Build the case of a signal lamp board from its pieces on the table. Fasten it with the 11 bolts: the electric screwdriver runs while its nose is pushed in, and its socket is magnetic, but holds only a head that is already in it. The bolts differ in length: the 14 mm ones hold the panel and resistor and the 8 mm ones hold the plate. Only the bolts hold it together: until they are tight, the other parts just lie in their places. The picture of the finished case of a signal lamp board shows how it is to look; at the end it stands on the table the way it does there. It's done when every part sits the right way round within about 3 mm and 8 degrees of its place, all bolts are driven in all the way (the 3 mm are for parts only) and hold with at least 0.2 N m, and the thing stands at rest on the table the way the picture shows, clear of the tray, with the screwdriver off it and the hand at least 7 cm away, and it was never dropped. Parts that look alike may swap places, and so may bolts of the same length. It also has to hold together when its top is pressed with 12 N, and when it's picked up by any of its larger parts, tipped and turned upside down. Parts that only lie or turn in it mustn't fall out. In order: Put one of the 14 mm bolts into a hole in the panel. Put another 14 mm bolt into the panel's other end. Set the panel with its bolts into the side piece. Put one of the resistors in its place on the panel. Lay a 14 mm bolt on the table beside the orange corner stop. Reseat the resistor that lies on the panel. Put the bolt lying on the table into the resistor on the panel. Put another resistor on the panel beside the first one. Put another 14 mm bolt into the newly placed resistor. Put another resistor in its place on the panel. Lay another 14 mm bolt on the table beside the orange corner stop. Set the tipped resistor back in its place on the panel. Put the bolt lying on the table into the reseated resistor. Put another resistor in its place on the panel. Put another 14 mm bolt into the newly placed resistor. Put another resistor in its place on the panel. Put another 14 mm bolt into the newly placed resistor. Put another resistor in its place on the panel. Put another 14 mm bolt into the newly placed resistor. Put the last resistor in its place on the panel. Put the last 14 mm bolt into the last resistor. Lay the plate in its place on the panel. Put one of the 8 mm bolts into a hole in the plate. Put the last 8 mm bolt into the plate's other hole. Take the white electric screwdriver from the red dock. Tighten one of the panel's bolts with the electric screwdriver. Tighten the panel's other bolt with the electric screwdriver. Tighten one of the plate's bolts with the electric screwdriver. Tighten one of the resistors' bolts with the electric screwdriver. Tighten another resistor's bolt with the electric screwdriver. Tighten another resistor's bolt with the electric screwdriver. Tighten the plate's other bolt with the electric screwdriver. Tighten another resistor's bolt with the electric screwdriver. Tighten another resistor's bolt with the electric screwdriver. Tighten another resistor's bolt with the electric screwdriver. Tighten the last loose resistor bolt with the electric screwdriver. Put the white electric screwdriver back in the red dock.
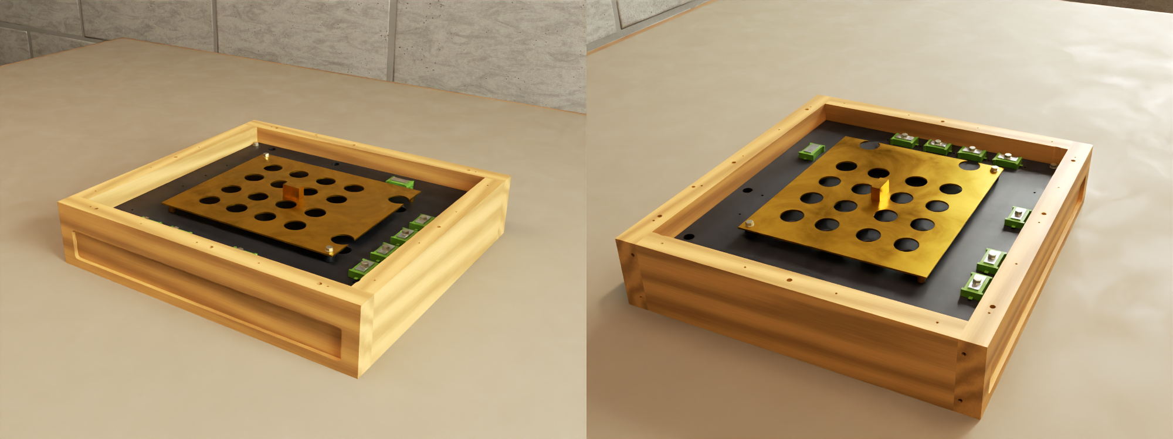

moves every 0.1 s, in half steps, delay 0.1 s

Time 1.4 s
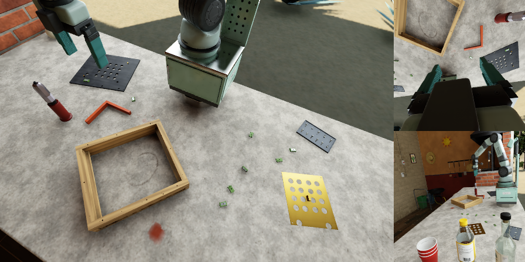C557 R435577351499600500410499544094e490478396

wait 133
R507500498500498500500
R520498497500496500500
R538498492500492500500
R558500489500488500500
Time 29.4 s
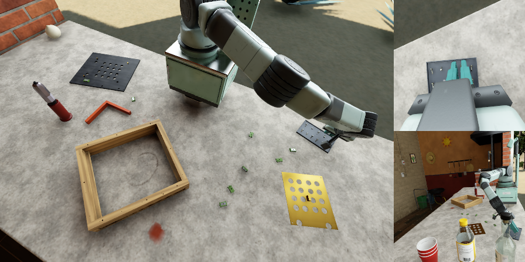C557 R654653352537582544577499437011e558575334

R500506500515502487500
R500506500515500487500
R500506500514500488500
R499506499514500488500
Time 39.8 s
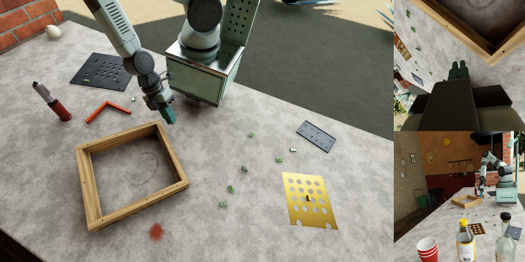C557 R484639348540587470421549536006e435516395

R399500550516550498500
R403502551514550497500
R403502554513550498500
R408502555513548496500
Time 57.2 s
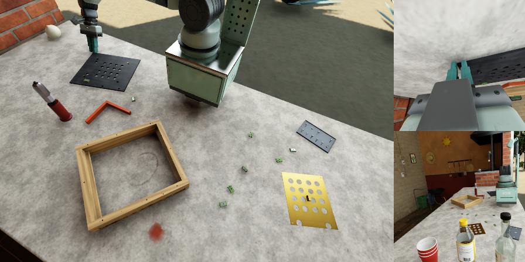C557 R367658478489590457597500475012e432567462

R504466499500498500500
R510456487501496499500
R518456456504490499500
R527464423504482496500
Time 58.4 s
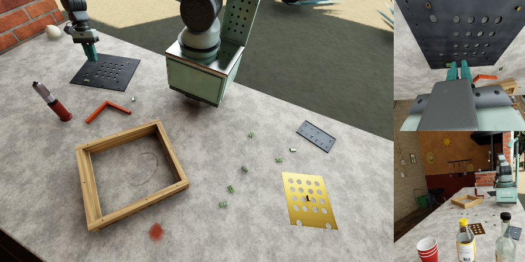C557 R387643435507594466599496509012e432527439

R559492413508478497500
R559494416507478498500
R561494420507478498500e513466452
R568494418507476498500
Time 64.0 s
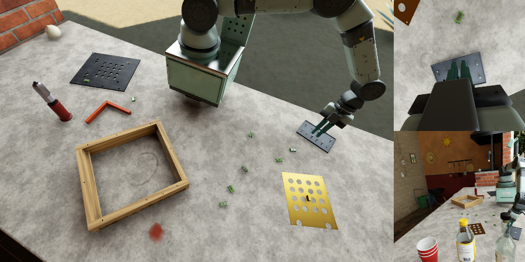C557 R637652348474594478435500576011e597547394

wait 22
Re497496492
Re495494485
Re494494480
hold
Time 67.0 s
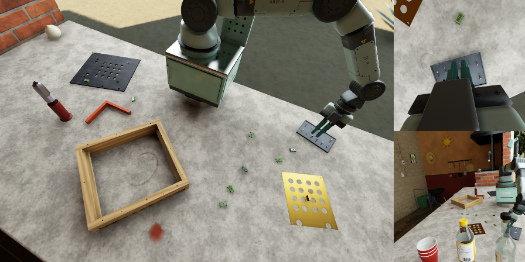C557 R637653348470592474435500576011e597548392

R500508500486500514500
R500506500485500516500e506544503
R501506501486500517500
R500506500488500516500e503552497
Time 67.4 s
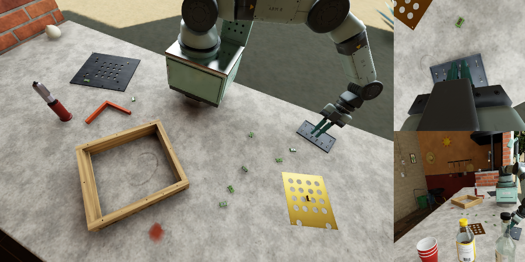C557 R637655348460584465435500576011e599558394

R500508500487500513500
R500506497490500510500
R501506501494500506500e499530496
R501506501496500504500
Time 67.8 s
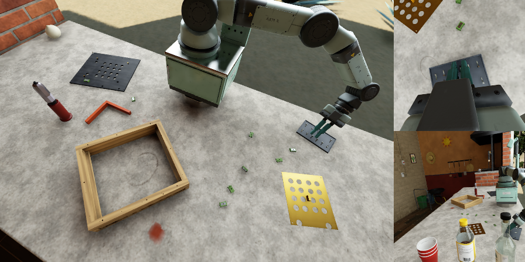C557 R638656348451577458435500576011e600568394

hold
R500504500499500501500
R500506500
R499506499
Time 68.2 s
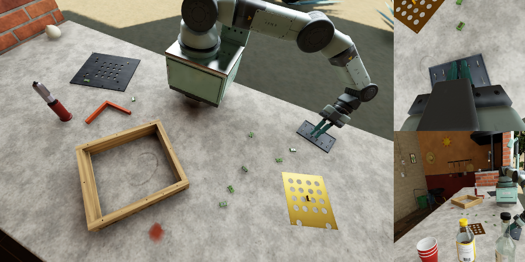C557 R638657348450575456435500576011e599572393

R500504500
R500504500
R500504500
R500504500
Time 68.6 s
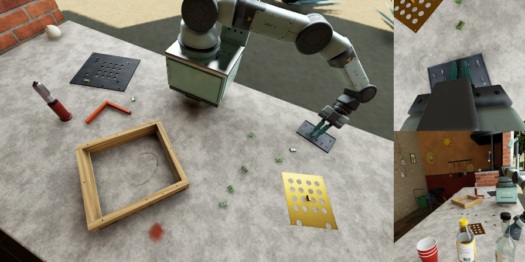C557 R638658348449575456435500576011e599573393

R500506500
R500500500
hold
hold
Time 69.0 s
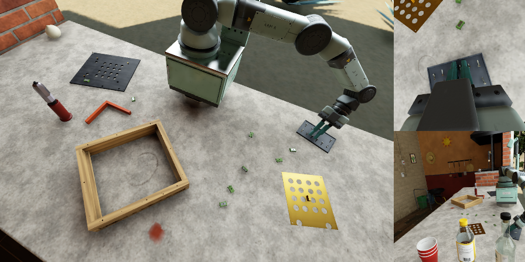C557 R638658348449574456435500576011e599574393

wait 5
R500500500500500500489
hold
hold
hold
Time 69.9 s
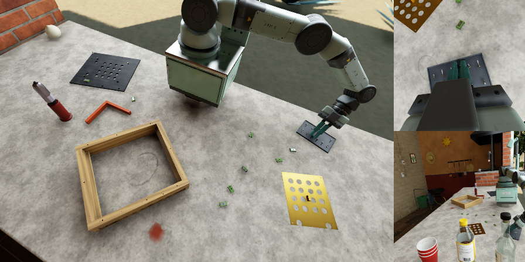C557 R638658348450575456435500576006e599574393

hold
hold
hold
hold
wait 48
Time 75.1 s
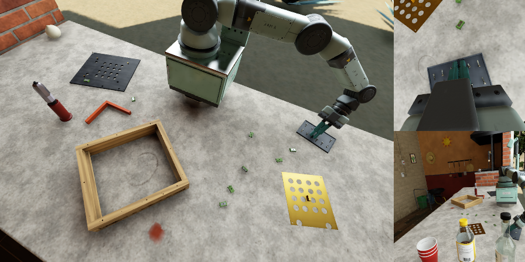C557 R638658348450575456435500576006e599574393

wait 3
R499494499
R496480499
R487466493503500503500
R466460484507500504500
R437460473511502505500
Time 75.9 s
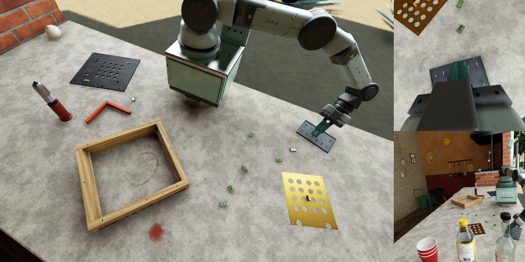C557 R636654347449574457435499576006e600568393

R415466468514502505500
R403474468519502507500
R400480468519502507500
R399484469519502507500
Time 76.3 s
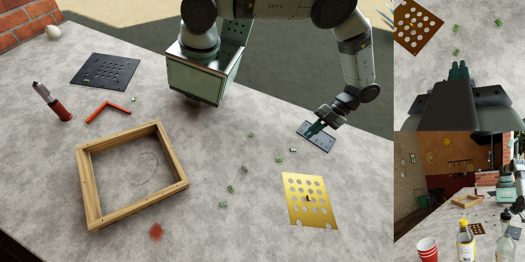C557 R619647341446576465436489576006e596548387

R399486475520502505500
R395488479521502504500
R395490485520500502500
R394490486520500502500
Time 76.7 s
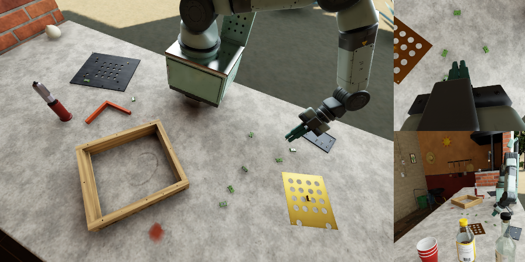C557 R596644335443579478437475574006e588534377

R394492489521502501500
R391492492523502500500
R392490499523500500500e443460450
R394492503521500498500
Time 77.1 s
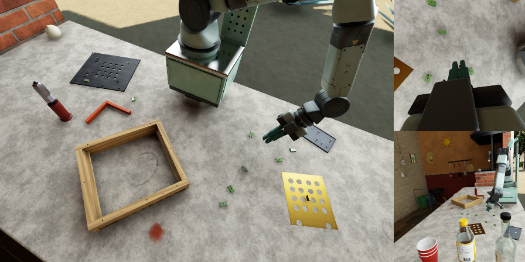C557 R573642333442581491437463569006e578524367

R395494505521500495500
R396494510523500494500
R394494512523498494500
R396494516521498493500
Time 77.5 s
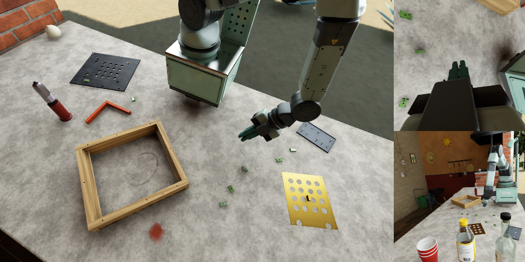C557 R549641334445583504436455562006e564517358

R394496520520500491500
R394498526520500488500
R397498529520498488500
R399498530518498487500
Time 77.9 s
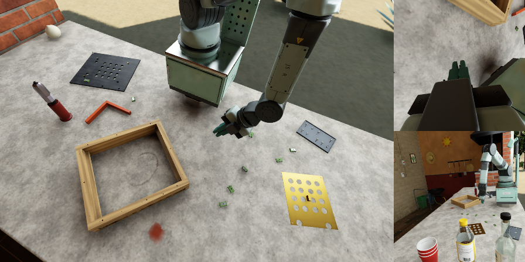C557 R526640339451586516432450554006e548511350

R399498533518498484500e403484471
R402500536517496483500
R403500537514496483500
R402500541514496483500
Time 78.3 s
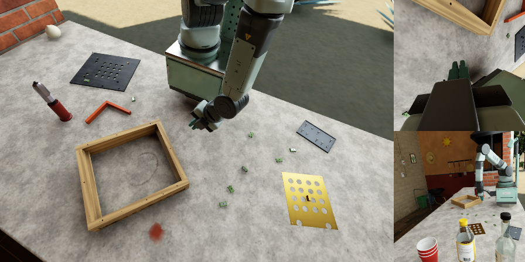C557 R504640346461588527425452545006e528508344

R402502544512496481500
R405504547510496481500
R407504547507496481500
R408504550505496480500
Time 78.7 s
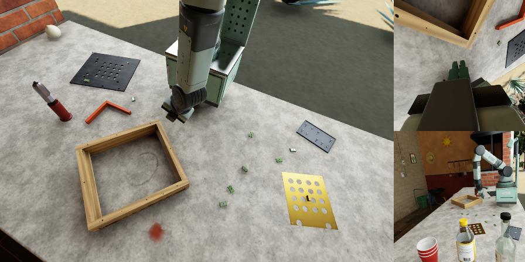C557 R482640356472590534417460539006e506507343

R410504552505496480500e376498533
R413506555502494480500
R415508557501494482500
R415510559500496483500
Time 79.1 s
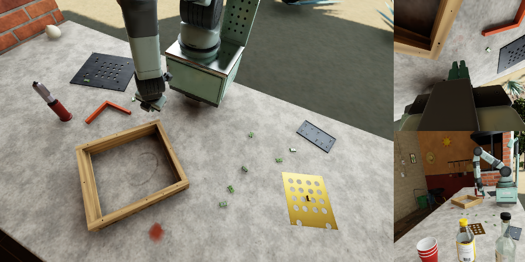C557 R463642367485592536410472534006e479507350

R418512562498494484500
R419514564497494483500
R422514566495494485500
R421516571494494486500
